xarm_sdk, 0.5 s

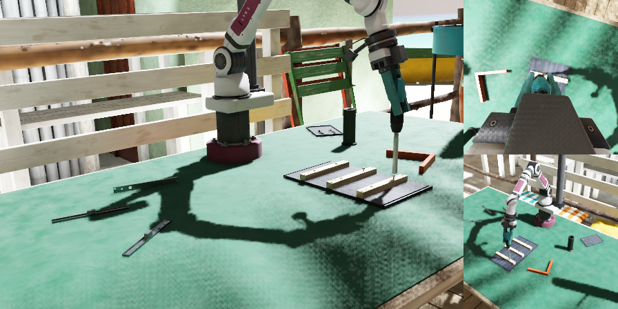R 519 89 190, 33 5 -94, 16 -99 0, 27. Camera 1165 -850 396, -78 56 -26, 60 80 -5
arm.set_servo_cartesian([519.1, 89.0, 190.5, -179.9, -19.5, 8.9])
arm.set_gripper_position(285)

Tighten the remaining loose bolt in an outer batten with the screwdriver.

arm.set_servo_cartesian([517.8, 89.2, 183.7, -179.9, -19.4, 8.8])
arm.set_gripper_position(0)
